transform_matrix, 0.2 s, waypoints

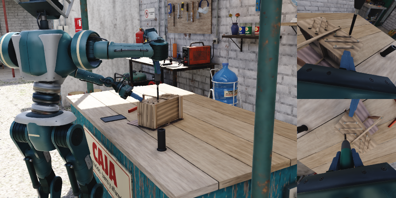R 434 -417 333, 9 -14 -99, 82 57 -1, 32. L 421 -312 169, 12 -88 -47, -99 -13 -1, 0. Base. Camera -1197 -972 599, 91 34 -24, 35 -94 -3
right matrix: -0.567 0.819 0.089 0.434 0.807 0.574 -0.136 -0.417 -0.163 -0.005 -0.987 0.333; gripper: 0.032
left matrix: 0.058 -0.991 0.121 0.421 -0.465 -0.134 -0.875 -0.312 0.883 -0.005 -0.469 0.169; gripper: 0.000
base: 0.000 0.000 0.000

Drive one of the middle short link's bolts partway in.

right matrix: -0.424 0.903 0.069 0.435 0.890 0.430 -0.150 -0.418 -0.166 -0.002 -0.986 0.333; gripper: 0.000
left matrix: 0.058 -0.991 0.121 0.421 -0.468 -0.134 -0.874 -0.312 0.882 -0.006 -0.471 0.168
